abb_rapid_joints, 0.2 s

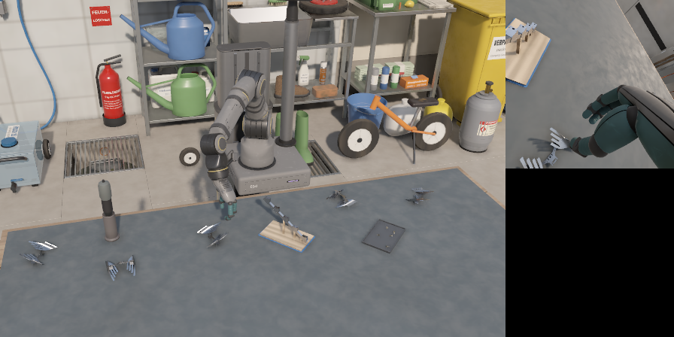R joints 23 26 -12 85 26 56 -63, 485 -219 886, -24 -9 -97, 93 26 -25, 31, tips 13 17 105, 18 61 106, 3 62 105. Torso joints 430. Base. Camera 1788 -496 1843, -82 23 -52, 26 97 1
MoveAbsJ [23.4,26.1,-12.4,84.9,26.4,56.4,-62.5], vmax, fine, tool0;
g_MoveTo 31.4;
Set_thumb [12.8,17.4,104.7];
Set_index [17.7,60.7,105.6];
Set_middle [3.5,62.1,105.4];
Set_torso [430.0];
Set_base [0.0,0.0,0.0];

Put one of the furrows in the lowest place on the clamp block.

MoveAbsJ [25.3,38.0,-11.3,75.7,26.6,56.3,-66.0], vmax, fine, tool0;
g_MoveTo 20.7;
Set_thumb [12.8,23.5,104.7];
Set_index [17.7,55.4,105.6];
Set_middle [3.5,57.7,105.3];
Set_base [0.0,-0.1,0.0];
